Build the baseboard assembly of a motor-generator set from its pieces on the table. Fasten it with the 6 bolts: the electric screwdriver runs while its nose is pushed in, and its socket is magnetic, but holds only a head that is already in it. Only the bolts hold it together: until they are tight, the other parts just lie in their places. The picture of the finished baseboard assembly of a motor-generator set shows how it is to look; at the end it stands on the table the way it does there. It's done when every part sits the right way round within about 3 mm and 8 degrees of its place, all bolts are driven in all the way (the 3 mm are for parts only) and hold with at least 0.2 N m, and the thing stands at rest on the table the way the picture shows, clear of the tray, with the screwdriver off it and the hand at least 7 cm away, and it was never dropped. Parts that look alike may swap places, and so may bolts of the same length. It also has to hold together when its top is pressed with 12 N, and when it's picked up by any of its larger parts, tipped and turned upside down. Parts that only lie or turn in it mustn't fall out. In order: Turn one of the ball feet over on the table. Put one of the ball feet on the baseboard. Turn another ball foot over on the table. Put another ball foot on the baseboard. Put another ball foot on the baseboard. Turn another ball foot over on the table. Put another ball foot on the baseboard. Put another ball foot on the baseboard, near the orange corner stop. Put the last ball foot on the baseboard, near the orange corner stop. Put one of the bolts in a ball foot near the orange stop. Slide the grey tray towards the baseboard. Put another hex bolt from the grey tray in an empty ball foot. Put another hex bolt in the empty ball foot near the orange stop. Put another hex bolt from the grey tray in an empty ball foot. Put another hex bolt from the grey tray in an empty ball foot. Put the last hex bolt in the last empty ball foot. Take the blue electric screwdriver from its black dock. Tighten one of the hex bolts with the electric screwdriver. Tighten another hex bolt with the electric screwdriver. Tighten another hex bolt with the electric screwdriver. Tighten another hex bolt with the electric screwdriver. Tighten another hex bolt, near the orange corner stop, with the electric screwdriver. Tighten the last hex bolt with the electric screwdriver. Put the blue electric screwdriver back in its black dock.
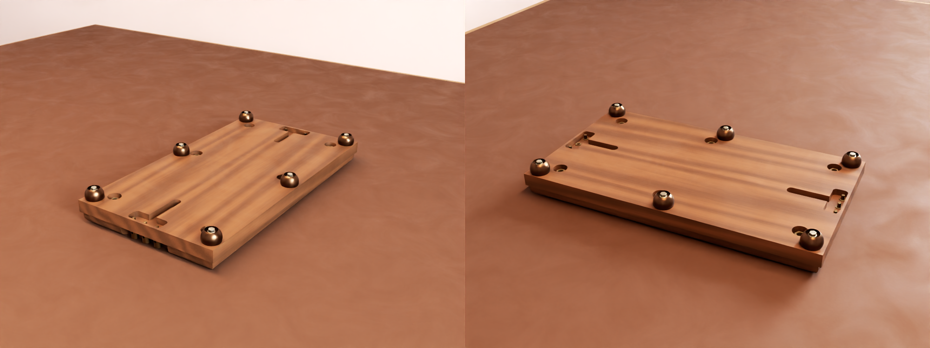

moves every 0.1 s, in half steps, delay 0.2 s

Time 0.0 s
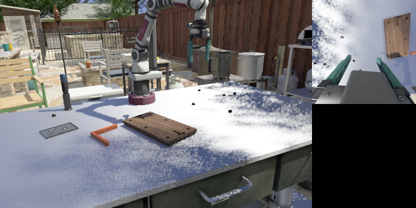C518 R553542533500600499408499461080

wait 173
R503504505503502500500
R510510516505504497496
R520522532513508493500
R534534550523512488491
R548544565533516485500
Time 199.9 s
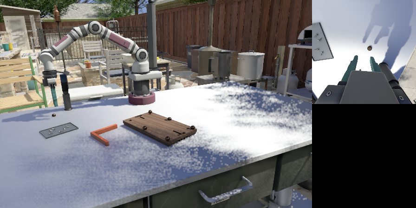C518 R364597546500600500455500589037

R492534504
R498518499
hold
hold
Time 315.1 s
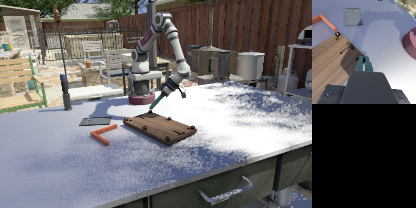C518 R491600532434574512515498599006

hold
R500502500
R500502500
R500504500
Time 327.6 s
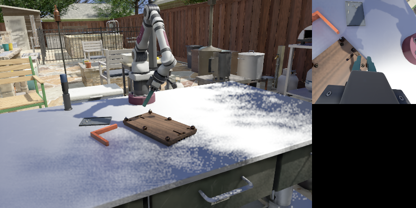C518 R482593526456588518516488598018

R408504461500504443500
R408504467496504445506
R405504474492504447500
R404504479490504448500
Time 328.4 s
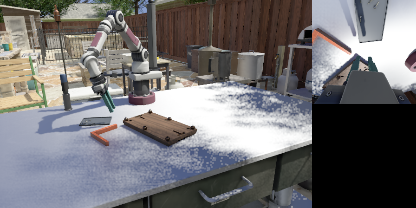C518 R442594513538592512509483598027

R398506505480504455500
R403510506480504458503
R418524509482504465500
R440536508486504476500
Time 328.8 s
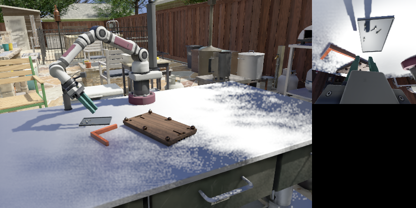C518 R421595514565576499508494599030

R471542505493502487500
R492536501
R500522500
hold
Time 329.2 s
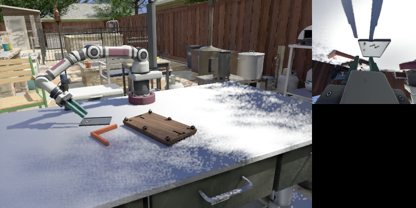C518 R413602515574567494509499600030

hold
R501500498
hold
hold
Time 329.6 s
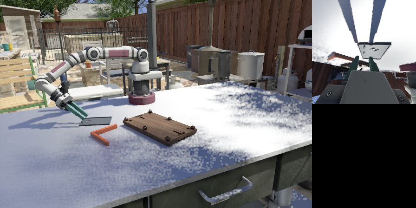C518 R413603515573568494509499600030

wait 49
R503502500498502499490
R512504502498506499500
R522508502500510500500
R534514502502514501500
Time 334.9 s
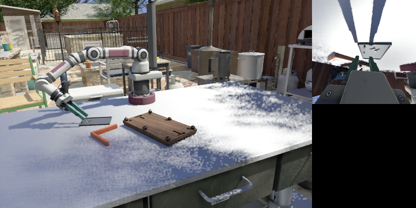C518 R414603515574567493510499599020

R534518502502514501500
R524516502500510500500
R511514499
R504510498
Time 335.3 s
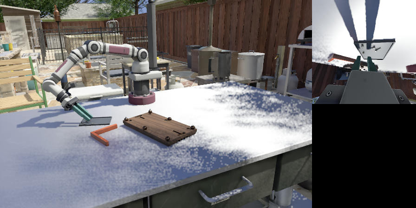C518 R420606515573568487518499598020

R503506500
R502504501
R502504501
R500504500
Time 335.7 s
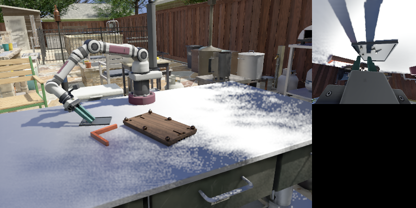C518 R421608515573567486520499598020

R501504498
hold
hold
R499500502500500500490
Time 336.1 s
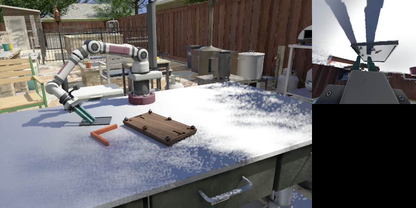C518 R422609515573567486520499598020

hold
hold
hold
hold
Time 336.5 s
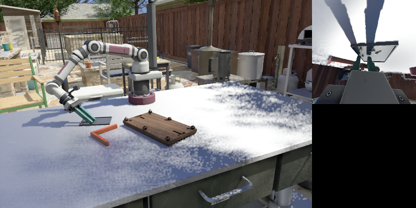C518 R421609515573567486520499598010

R500502500
R500504500
R500506500
R500506500
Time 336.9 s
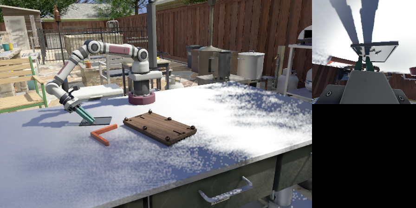C518 R421609515573567486520499598010

hold
R500504500
R500504500499500502490
hold
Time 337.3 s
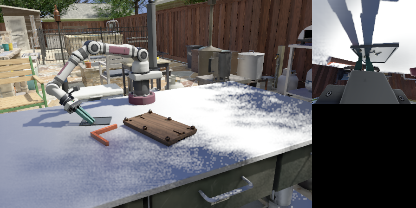C518 R421610515573567486520499598010

hold
hold
hold
hold
hold
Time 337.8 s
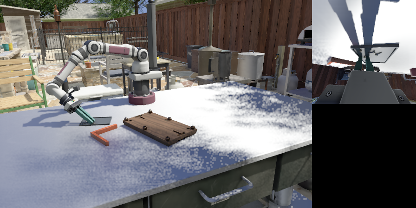C518 R421610515573567485520500598006

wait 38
R501494498
R500478500
R503450497500498503500
R508422496502496504500
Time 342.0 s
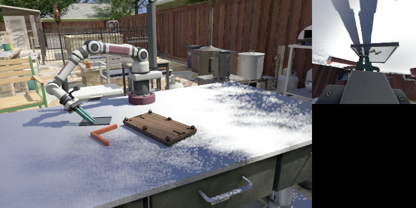C518 R421609515572568485520500598006

R526422487500486516500
R549444475499472533500
R567470464498462544500
R573484461494460549500
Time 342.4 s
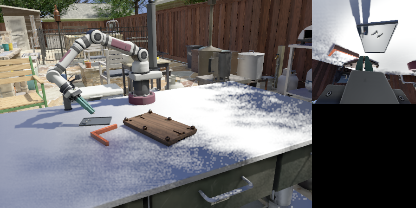C518 R425595513567574489514502599006

R573492461491460549500
R573494461489462548500
R572494458488462550500
R572496458487462548500
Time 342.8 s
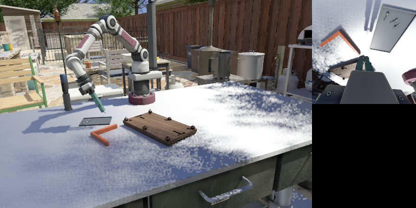C518 R439593505538592501485506599006

R575496458485462547500
R578498460482460547500
R580498459481460546500
R582498459479460545500
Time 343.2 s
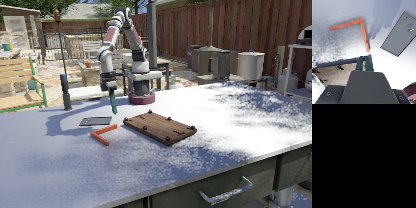C518 R455592497504600497457504590006

R586500457476462542500
R589502456474462541500
R587506460476464540500
R579510463475466537500
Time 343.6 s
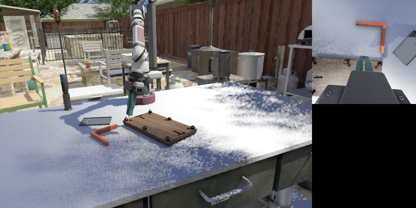C518 R474592487472593476430497572006

R558518473480474525500
R531526487487486513500
R508524496
R500512500
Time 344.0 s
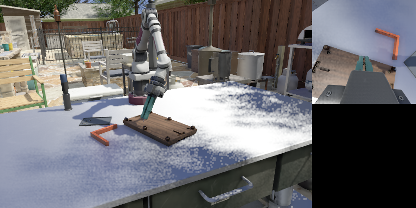C518 R487595481461582458419491559006

hold
hold
hold
hold
R500500500
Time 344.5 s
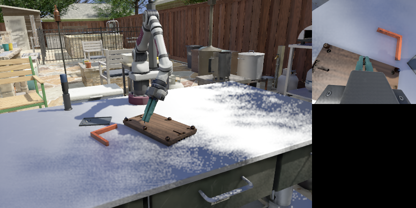C518 R487597481461582458419491559006

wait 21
R500502500
R499506502502500501500
R497510500
R500510500502500501500
R500508500
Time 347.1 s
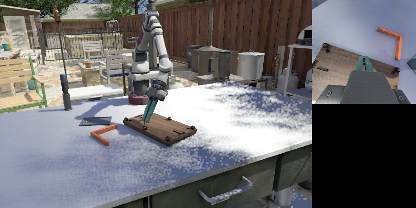C518 R487598482460582459420491559006

R500506500
R500506500
hold
R500504500
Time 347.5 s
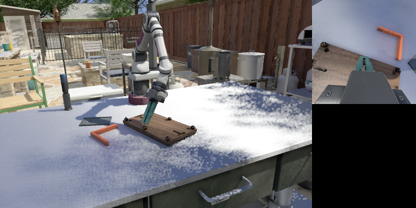C518 R487599482460582459420490559006

R500504500
hold
hold
R500502500
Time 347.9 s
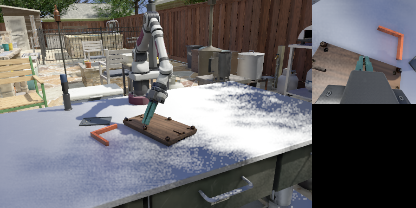C518 R487600481460582459420490559006

R500504500
R500504500
R500504500
hold
hold
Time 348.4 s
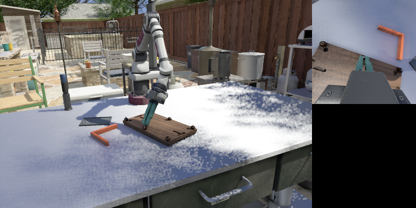C518 R487601482460582459420490559006

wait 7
R500502500
hold
R502502501
R502502501
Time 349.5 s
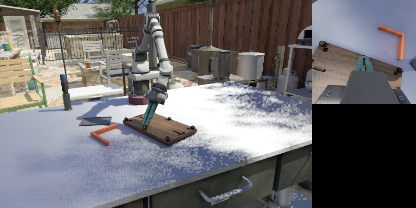C518 R487601482460582459420490559006

R500502500
R498502499500500500514
R500500500500500500509
R500500500
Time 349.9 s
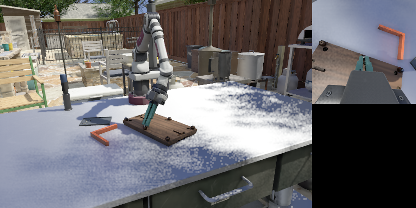C518 R487601482460582459420490559006

hold
hold
hold
hold
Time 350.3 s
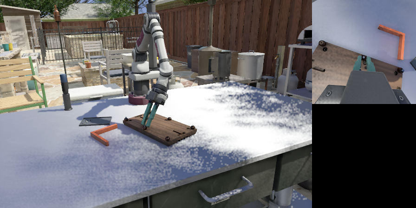C518 R487602482460582459420490559015

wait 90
R500498500
R500486500
R496470502501502498504
R471460510506508492500
R445458520514518486503
R418474531522526476500
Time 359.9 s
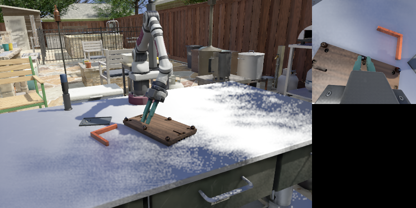C518 R485596482461583461421491560019

R403492537525532469500
R398502541525536466500
R398504543525538463504
R402504544521538461500
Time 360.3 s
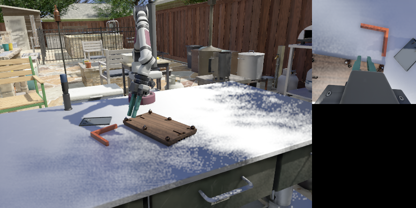C518 R466593490473595482433495574018

R404504543520538460506
R405504541520538460500
R405506541518538458500
R405506541516538459500
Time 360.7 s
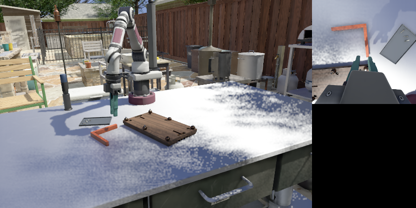C518 R449594497496600498452500588024

R403504540514538457503
R405504539511538458500
R406502537508538458500
R407502538506536458500
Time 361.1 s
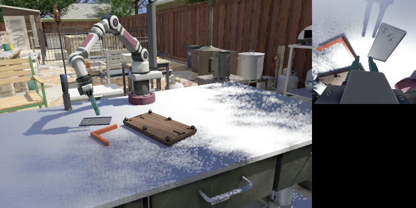C518 R429595506528596506478501597027

R407506538503536458503
R415516535502532463500
R431528529501526470500
R458536517501514483500
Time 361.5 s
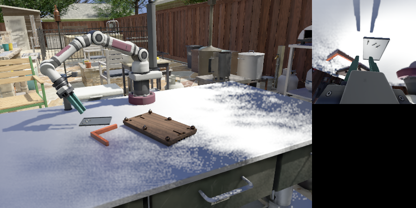C518 R408596514559581496506501600030

R484536507502506494500
R497526500
hold
hold
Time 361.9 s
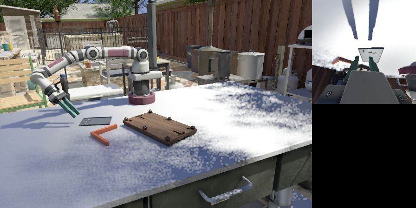C518 R403601516565576492513499599030

R500500500
hold
hold
hold
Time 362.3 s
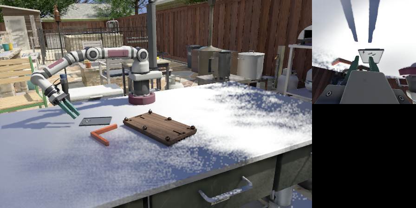C518 R403602516565576492513499599030

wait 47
R504504498500500500481
R513510497
R522518495
R531526494
R528526494499498502500
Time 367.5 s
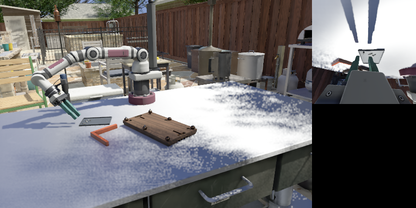C518 R404604516565576492513499599013

R518522497
R508514499
R503510500
R500506500
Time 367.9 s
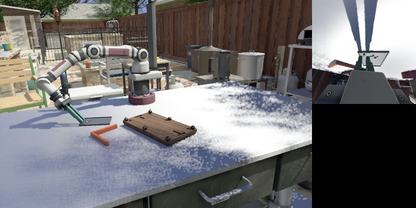C518 R409608515564576493512499599011

R500506500
R502506501
hold
R500502500
